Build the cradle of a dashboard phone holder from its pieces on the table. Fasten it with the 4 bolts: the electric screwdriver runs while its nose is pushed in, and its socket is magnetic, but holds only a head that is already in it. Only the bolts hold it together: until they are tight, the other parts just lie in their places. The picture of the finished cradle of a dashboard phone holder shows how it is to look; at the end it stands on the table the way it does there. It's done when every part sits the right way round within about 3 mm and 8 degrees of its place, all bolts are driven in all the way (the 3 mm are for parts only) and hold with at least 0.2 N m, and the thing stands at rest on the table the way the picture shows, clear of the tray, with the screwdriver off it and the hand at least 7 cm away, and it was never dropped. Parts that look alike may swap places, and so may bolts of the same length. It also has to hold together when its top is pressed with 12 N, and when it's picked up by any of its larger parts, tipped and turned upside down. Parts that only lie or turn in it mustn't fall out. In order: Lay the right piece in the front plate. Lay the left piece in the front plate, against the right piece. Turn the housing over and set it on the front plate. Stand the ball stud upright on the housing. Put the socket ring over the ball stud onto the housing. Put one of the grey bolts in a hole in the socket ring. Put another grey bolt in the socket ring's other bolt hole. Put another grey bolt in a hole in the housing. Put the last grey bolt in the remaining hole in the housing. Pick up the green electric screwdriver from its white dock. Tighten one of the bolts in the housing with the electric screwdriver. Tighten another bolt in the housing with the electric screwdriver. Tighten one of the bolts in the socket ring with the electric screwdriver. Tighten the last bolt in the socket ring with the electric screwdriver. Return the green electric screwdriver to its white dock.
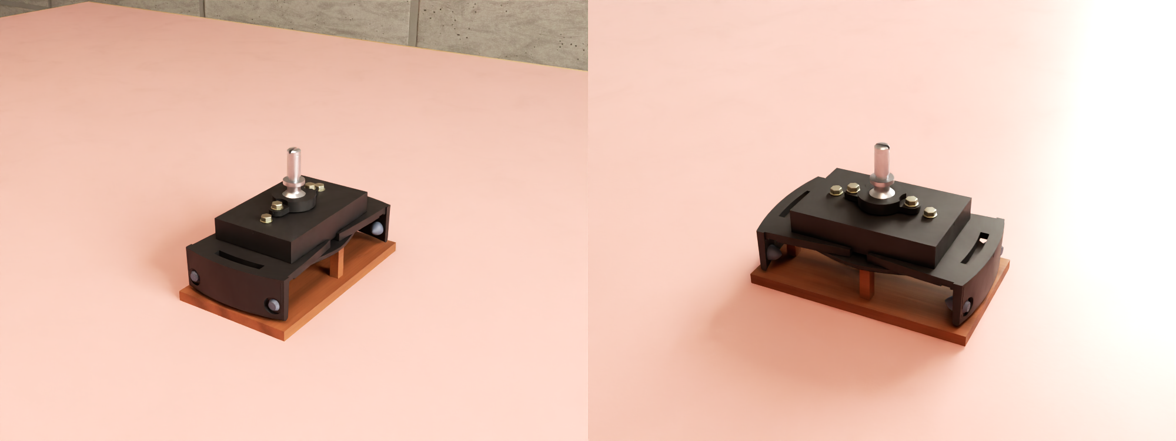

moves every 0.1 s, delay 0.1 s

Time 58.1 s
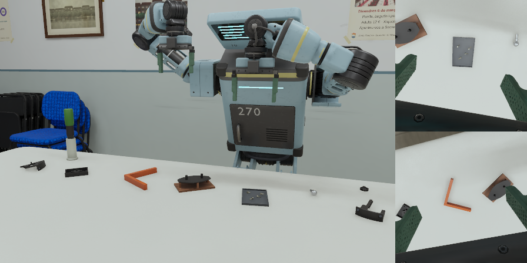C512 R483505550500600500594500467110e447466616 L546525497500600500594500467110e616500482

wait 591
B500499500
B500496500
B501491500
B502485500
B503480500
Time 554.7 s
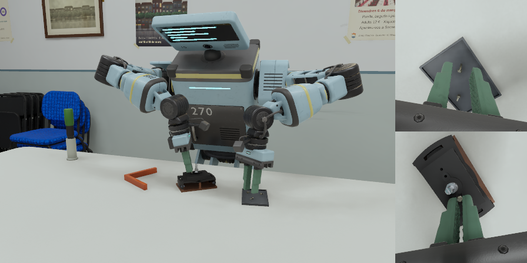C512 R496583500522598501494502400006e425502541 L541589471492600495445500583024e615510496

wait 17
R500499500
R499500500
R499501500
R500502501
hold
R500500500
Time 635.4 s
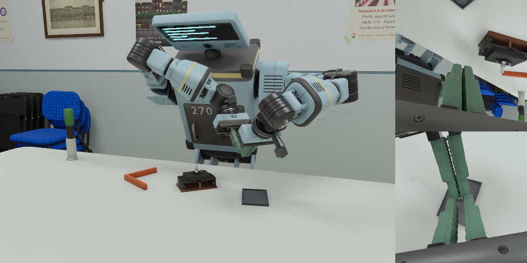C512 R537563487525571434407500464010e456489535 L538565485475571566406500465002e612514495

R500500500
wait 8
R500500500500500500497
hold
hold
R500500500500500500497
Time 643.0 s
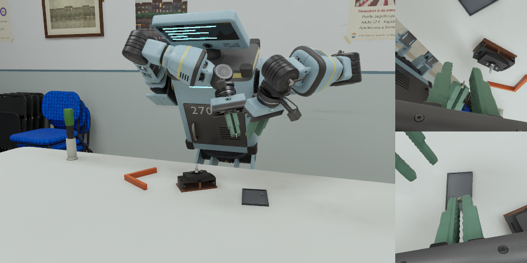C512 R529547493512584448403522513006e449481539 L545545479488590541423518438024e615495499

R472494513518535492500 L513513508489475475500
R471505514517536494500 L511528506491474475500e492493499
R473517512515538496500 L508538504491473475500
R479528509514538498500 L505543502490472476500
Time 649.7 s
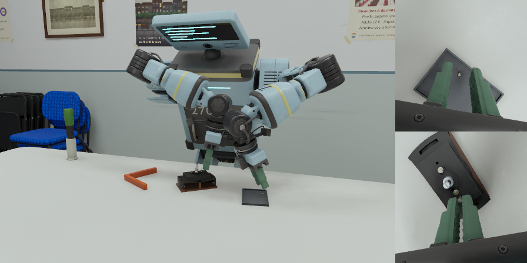C512 R509583504479598500505501600006e456499533 L553589482540591513530500405024e597504492

hold
R500501499
R500502499
hold
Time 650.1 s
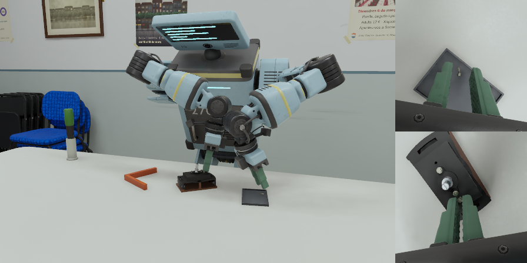C512 R509584504480598500505502600006e455499533 L553589482540591513530500405024e597504492

hold
hold
R500501499
R500502499
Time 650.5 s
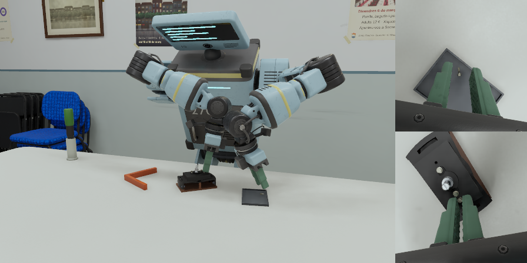C512 R509584504480598500505502600006e456500532 L553589482540591513530500405024e597504492

R500503500
R500503500
R500503500
hold
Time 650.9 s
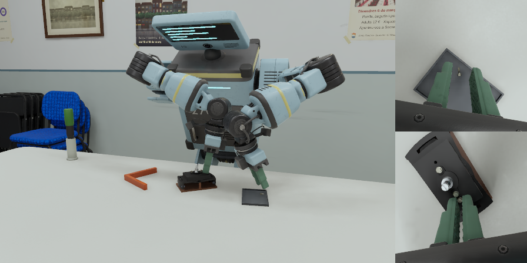C512 R509585503480598499505502600006e456500532 L553589482540591513530500405024e597504492

R500500500
hold
hold
hold
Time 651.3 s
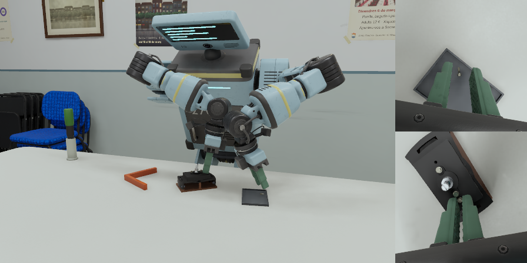C512 R509585503479598500505502600006e456500532 L553589482540591513530500405024e597504492

hold
hold
hold
R500500500500500500506
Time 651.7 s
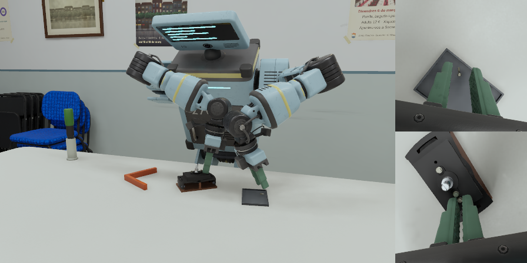C512 R509585503480598499505502600006e456500532 L553589482540591513530500405024e597504492

hold
hold
hold
hold
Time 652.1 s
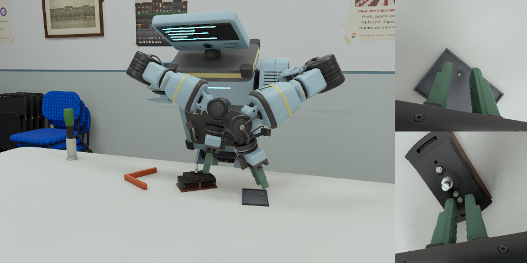C512 R509585503480598499505502600012e456500532 L553589482540591513530500405024e597504492

hold
hold
hold
hold
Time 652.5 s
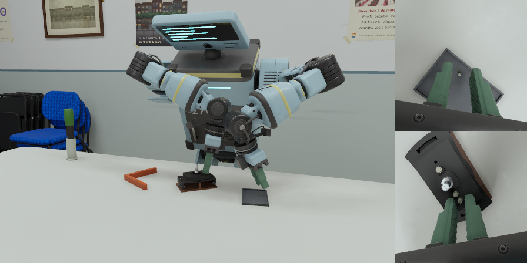C512 R509585503480598499505502600012e456500532 L553589482540591513530500405024e597504492

hold
hold
hold
hold
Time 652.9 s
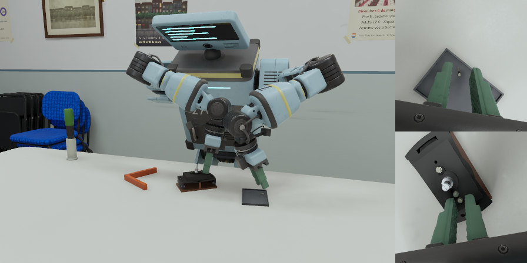C512 R509585503480598499505502600012e456500532 L553589482540591513530500405024e597504492

hold
hold
hold
hold
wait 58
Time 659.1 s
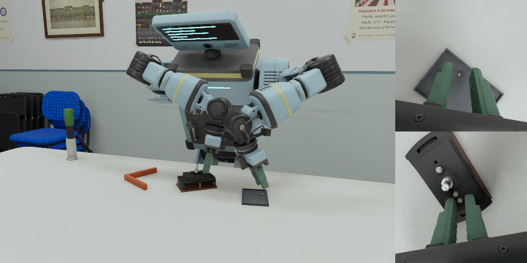C512 R509585503480598499505502600012e456500532 L553589482540591513530500405024e597504492

hold
hold
hold
hold
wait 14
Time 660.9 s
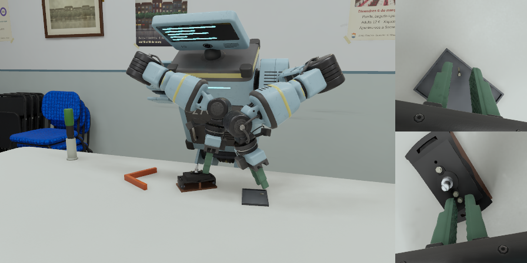C512 R509585503480598499505502600012e456500532 L553589482540591513530500405024e597504492

hold
hold
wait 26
L500500500500500500496
L501503500501500498500e499509499
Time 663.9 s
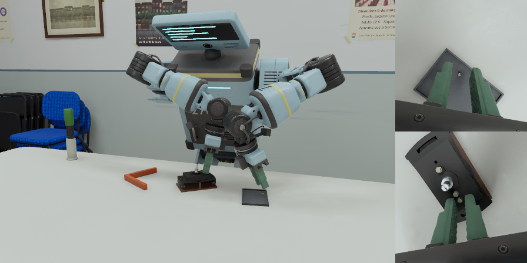C512 R509585503480598499505502600012e456500532 L553589482540591513530500405020e597504492

Re500500500 L502507501501501495496e499519497
R500500500 L503509501501501495500e499523498
Re501498500 L503509500501501496496e499520499
L504511502502501496500
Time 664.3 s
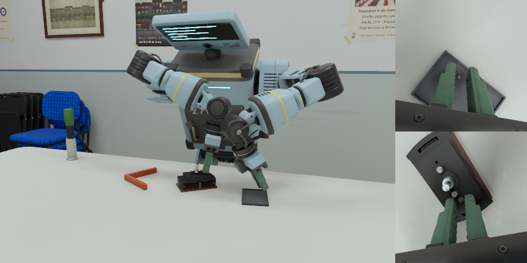C512 R509585503480598499505502600012e456500532 L554593482547587515529501404012e597512491

L503508502501500498497
hold
hold
L500501500
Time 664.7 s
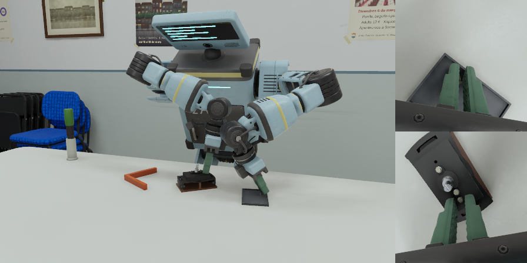C512 R509585503480598499505502600012e456500532 L555594482548586515529500404008e596514491

hold
hold
hold
hold
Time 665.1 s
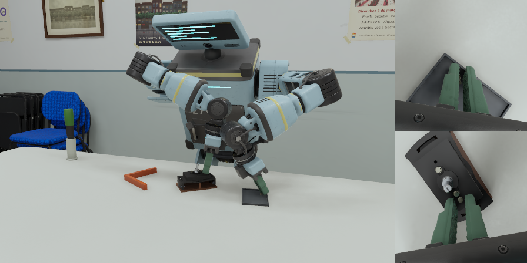C512 R509585503480598499505502600012e456500532 L555594482548586515529500404008e596514491

L500501500
hold
L500502500
L500502500
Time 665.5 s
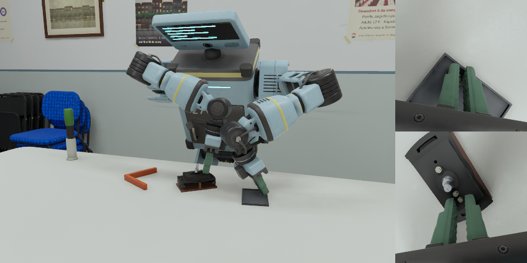C512 R509585503480598499505502600012e456500532 L555595482548587515529500404008e596514491

L501502500
hold
L500500500
hold
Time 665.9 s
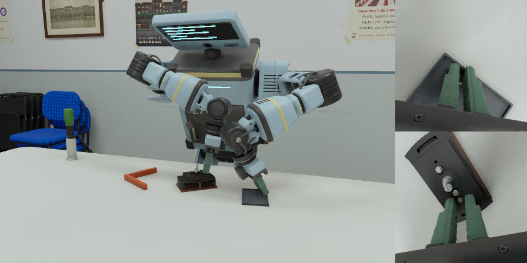C512 R509585503480598499505502600012e456500532 L555595482548586515529500404008e596514491

hold
hold
hold
hold
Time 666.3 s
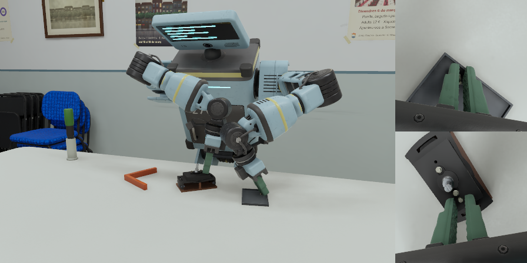C512 R509585503480598499505502600012e456500532 L555595482548586515529500404008e596514491

hold
hold
hold
L500500500500500500497
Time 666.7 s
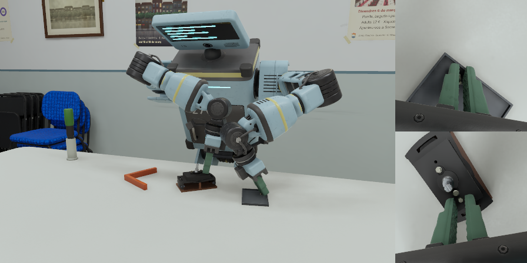C512 R509585503480598499505502600012e456500532 L555595482548586515529500404008e596514491

hold
hold
hold
L500500500500500500497
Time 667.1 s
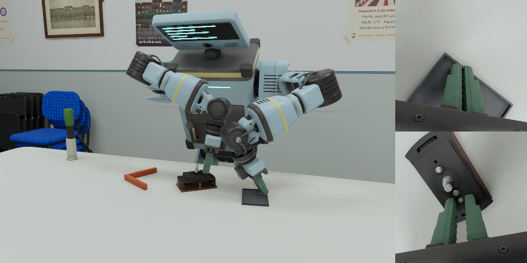C512 R509585503480598499505502600012e456500532 L555595482548586515529500404002e596514491

hold
hold
L500500500499500500505
hold
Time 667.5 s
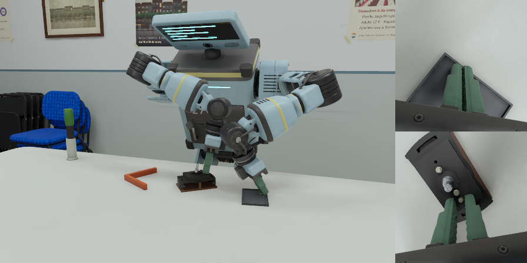C512 R509585503480598499505502600012e456500532 L555595482548587514529500404002e596514491

hold
hold
hold
hold
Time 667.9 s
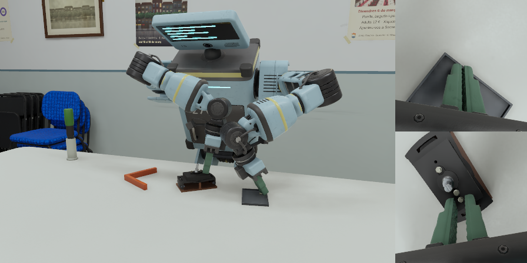C512 R509585503480598499505502600012e456500532 L555595482548587514529500404002e596514491

hold
hold
hold
hold
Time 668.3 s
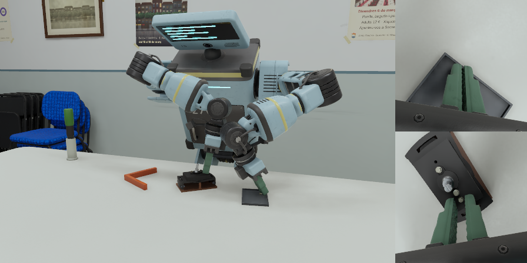C512 R509585503480598499505502600012e456500532 L555595482548587514529500404002e596514491

hold
hold
hold
hold
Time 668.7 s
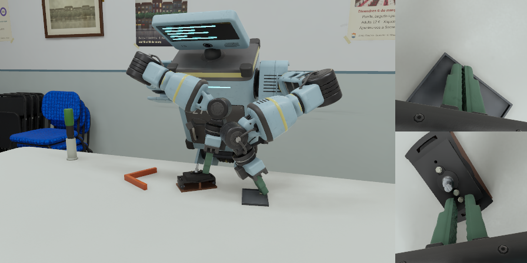C512 R509585503480598499505502600012e456500532 L555595482548587514529500404002e596514491

hold
hold
hold
hold
hold
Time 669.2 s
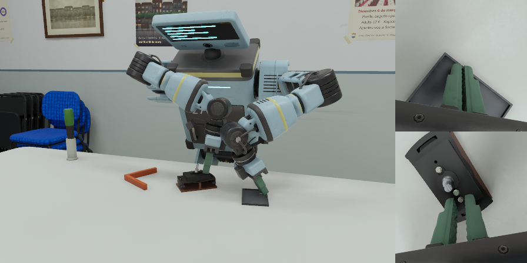C512 R509585503480598499505502600012e456500532 L555595482548587514529500404002e596514491

hold
hold
hold
hold
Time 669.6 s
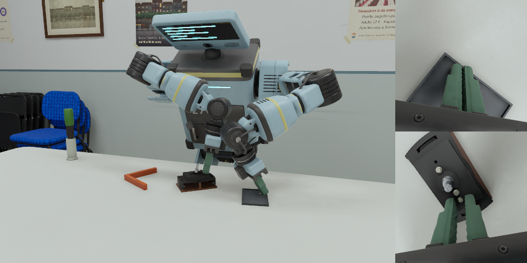C512 R509585503480598499505502600012e456500532 L555595482548587514529500404002e596514491

hold
hold
hold
hold
hold
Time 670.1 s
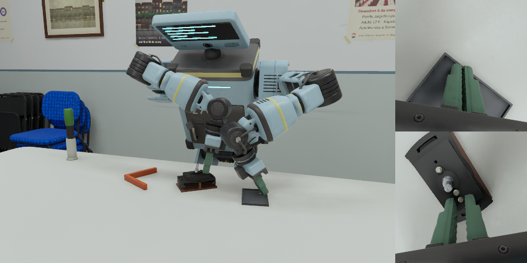C512 R509585503480598499505502600012e456500532 L555595482548587514529500404002e596514491

hold
hold
hold
hold
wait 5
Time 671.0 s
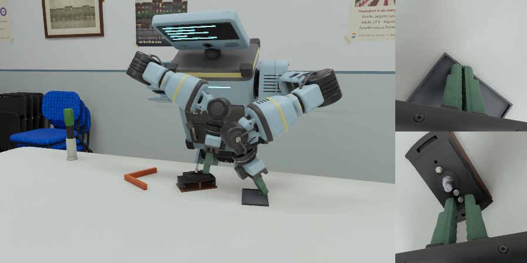C512 R509585503480598499505502600012e456500532 L555595482548587514529500404002e596514491

hold
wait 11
R500497500 L500498500
R500493500 L501495500
R500487501 L501489500501501500500
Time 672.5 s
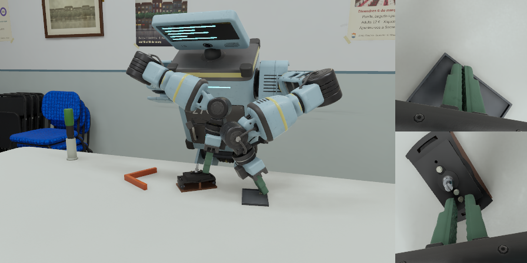C512 R509584503480598500505502600012e455499533 L555594482548587514529500404002e597514491

R501482501500499499500 L501483500501501501500e507494501
R503479500502495495500 L500480500503504503500
R504477500504491490503 L498479501507508506500
R508477500505485483500 L493480501512513511500
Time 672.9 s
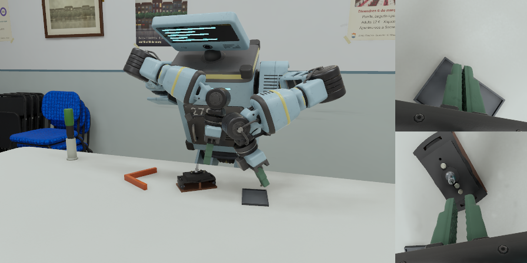C512 R510575503487599501498499600014e450496534 L555585482544588516522506403002e600510491

R511480500506480476496 L490484502516518515500
R513479499503478471500 L489485502516523518500
R513477499499478469500 L490485502516525520500e513494504
R513475499494479468500e461525511 L490486503515525522500
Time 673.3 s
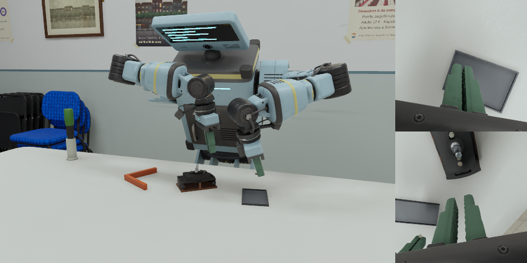C512 R516563503533594507462506592010e434504537 L550578483525593528479533408002e606508493

R514474497490481467500 L490487502513524522500
R514473496484484468500 L489486501512524523500
R513472495479487469500 L488485500511525525500e510498504
R513471495474491473500 L489485500508526526500
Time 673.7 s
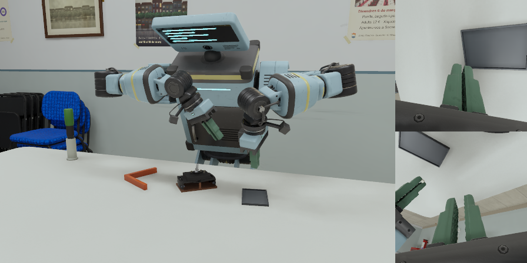C512 R522553502568573499454544577010e419518543 L545572484506592538440534427002e611509495

R512471495471495477500 L489485501506525526500
R510471495469498484500 L491486502505523525500e509498504
R508472494468500491500 L492487501503520522500
R508475495468501500500e496488503 L494491501501514517500
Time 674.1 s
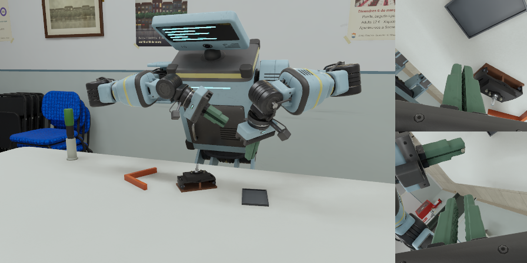C512 R526539499584547474466584543010e412522549 L541565484487588545411509456002e615508496

R507480495468502508500 L497496502501509511500
R509486494469501515500
R509498493472500522500e517477487 L500500500500501502500
R509508493476498529500 Le500500500
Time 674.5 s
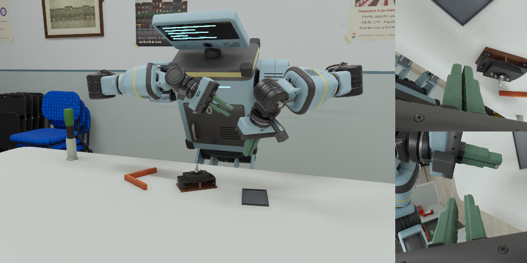C512 R530534497574547452447585503010e416513545 L540564485481586547407500464002e617510497

R509517494480497534500
R508521495485494536500
R507526496491492537500
R507522496495490536500
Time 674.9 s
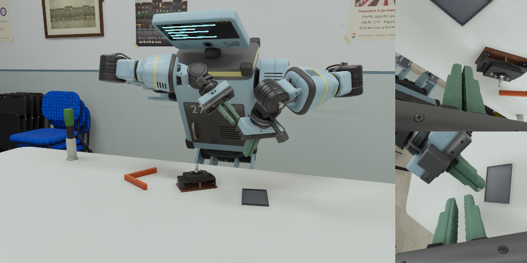C512 R533543494547568444413544480010e432497539 L540565485481586547407500464002e617509497

R507521498499489535500
R507521497502490529500
R506522495504492521500e536493496
R505520493503495512500
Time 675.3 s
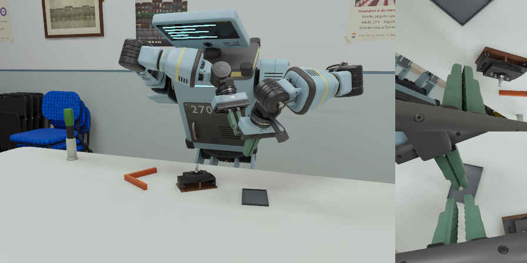C512 R536553492522584451406504466010e451489536 L540565485481586547407500464002e617510497

R505517491501498505500
R504512493
R502507496500500500500
R501502498
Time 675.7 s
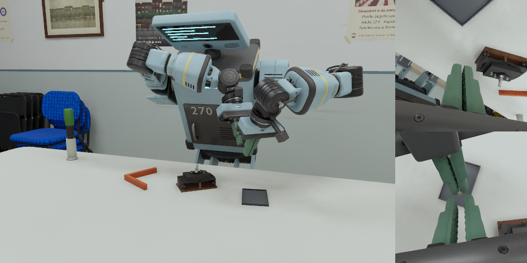C512 R538558489519586452407500464010e456492534 L540564485481586547407500464002e617510497

R500500500500500500500
R500500500
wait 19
R500501500
R500503499
R501505499
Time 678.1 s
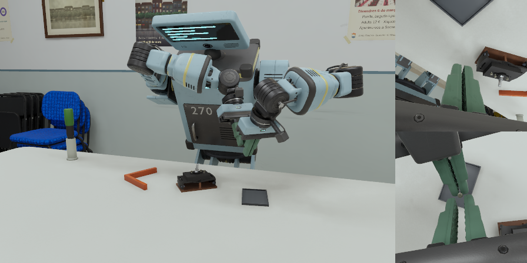C512 R538559489519586452407500464010e456492534 L540564485481586547407500464002e617510497

R501506499
R501506498500499501500
R501505498
R501504499
